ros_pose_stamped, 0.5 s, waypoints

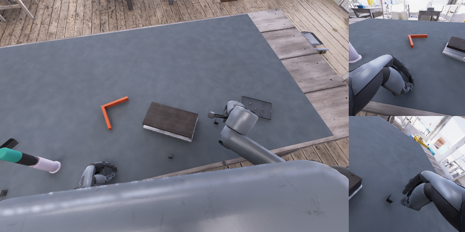R 400 -273 56, 0 0 -100, 87 -48 0, 10, tips 17 34 124, 25 60 124, 6 60 124, -13 40 67. L 243 231 14, 21 -54 -82, -86 -50 11, 5, tips 17 -31 123, 25 -61 125, 6 -45 65, -13 -42 58. Base. Camera 113 -8 690, 45 -6 -89, -13 -99 0
right_pose: {position: {x: 0.3998, y: -0.2729, z: 0.0555}, orientation: {x: -0.862, y: -0.508, z: -0.001, w: 0.002}}
right_gripper: {position: 0.0100}
right_thumb: {thumb_x: 0.0167, thumb_y: 0.0337, thumb_z: 0.1239}
right_index: {index_x: 0.0247, index_y: 0.0601, index_z: 0.1244}
right_middle: {middle_x: 0.0056, middle_y: 0.0603, middle_z: 0.1243}
right_ring: {ring_x: -0.0131, ring_y: 0.0403, ring_z: 0.0669}
left_pose: {position: {x: 0.2431, y: 0.2311, z: 0.0142}, orientation: {x: 0.835, y: -0.461, z: 0.232, w: 0.193}}
left_gripper: {position: 0.0053}
left_thumb: {thumb_x: 0.0167, thumb_y: -0.0313, thumb_z: 0.1233}
left_index: {index_x: 0.0248, index_y: -0.0614, index_z: 0.1250}
left_middle: {middle_x: 0.0056, middle_y: -0.0448, middle_z: 0.0650}
left_ring: {ring_x: -0.0134, ring_y: -0.0419, ring_z: 0.0581}
base: {forward: 0.0000, left: 0.0000, turn_left: 0.000}

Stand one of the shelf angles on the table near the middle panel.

right_pose: {position: {x: 0.3999, y: -0.2728, z: 0.0556}, orientation: {x: -0.862, y: -0.508, z: -0.001, w: 0.001}}
right_gripper: {position: 0.0097}
right_thumb: {thumb_x: 0.0168, thumb_y: 0.0340, thumb_z: 0.1233}
right_index: {index_x: 0.0251, index_y: 0.0597, index_z: 0.1247}
right_middle: {middle_x: 0.0056, middle_y: 0.0604, middle_z: 0.1251}
right_ring: {ring_x: -0.0132, ring_y: 0.0402, ring_z: 0.0670}
left_pose: {position: {x: 0.2434, y: 0.2309, z: 0.0133}, orientation: {x: 0.835, y: -0.462, z: 0.231, w: 0.192}}
left_gripper: {position: 0.0161}
left_thumb: {thumb_x: 0.0171, thumb_y: -0.0220, thumb_z: 0.1230}
left_index: {index_x: 0.0260, index_y: -0.0697, index_z: 0.1249}
left_middle: {middle_x: 0.0056, middle_y: -0.0443, middle_z: 0.0680}
left_ring: {ring_x: -0.0134, ring_y: -0.0414, ring_z: 0.0600}
